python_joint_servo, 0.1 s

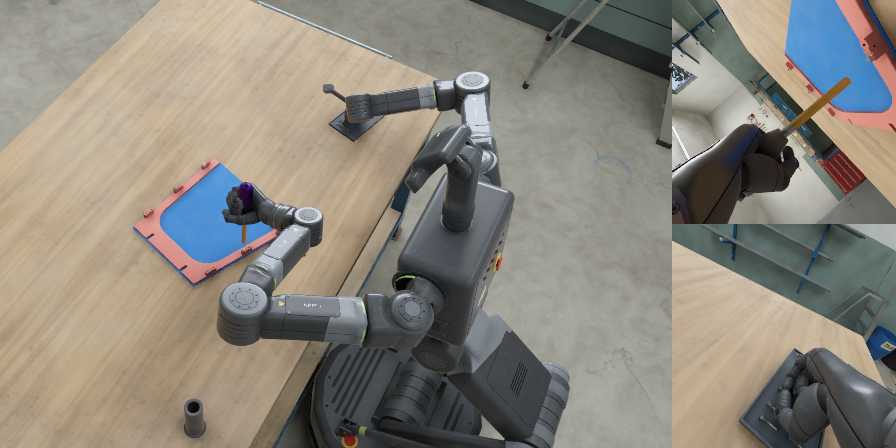R joints 74 71 -80 105 39 -92 133, 485 -491 -4, 24 -3 -97, -2 -100 3, 0, tips 18 40 103, 19 54 105, 6 44 72, -10 40 64, -21 39 58. L joints 105 33 -105 127 8 -90 8, 557 121 198, 81 58 -10, -56 81 18, 0, tips 35 -62 103, 20 -36 71, 6 -34 71, -9 -29 66, -21 -28 66. Torso joints 184. Base. Camera -3 1028 1631, 17 -57 -80, -89 -44 12
right.servo_j([1.288, 1.247, -1.404, 1.829, 0.687, -1.607, 2.325])
right.gripper.move(0.000)
right.move_thumb(0.018, 0.040, 0.103)
right.move_index(0.019, 0.054, 0.105)
right.move_middle(0.006, 0.044, 0.072)
right.move_ring(-0.010, 0.040, 0.064)
right.move_little(-0.021, 0.039, 0.058)
left.servo_j([1.835, 0.577, -1.836, 2.210, 0.136, -1.566, 0.133])
left.gripper.move(0.000)
left.move_thumb(0.035, -0.062, 0.103)
left.move_index(0.020, -0.036, 0.071)
left.move_middle(0.006, -0.034, 0.071)
left.move_ring(-0.009, -0.029, 0.066)
left.move_little(-0.021, -0.028, 0.066)
torso.move(0.184)
base.move(0.000, 0.000, 0.000)

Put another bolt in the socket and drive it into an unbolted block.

right.servo_j([1.279, 1.241, -1.411, 1.822, 0.683, -1.599, 2.329])
right.move_thumb(0.019, 0.047, 0.101)
right.move_index(0.020, 0.048, 0.102)
right.move_middle(0.006, 0.044, 0.069)
right.move_ring(-0.010, 0.040, 0.061)
right.move_little(-0.020, 0.040, 0.056)
left.servo_j([1.838, 0.577, -1.830, 2.210, 0.146, -1.565, 0.132])
left.move_thumb(0.034, -0.065, 0.102)
left.move_index(0.021, -0.044, 0.056)
left.move_middle(0.006, -0.044, 0.056)
left.move_ring(-0.010, -0.043, 0.051)
left.move_little(-0.022, -0.039, 0.048)
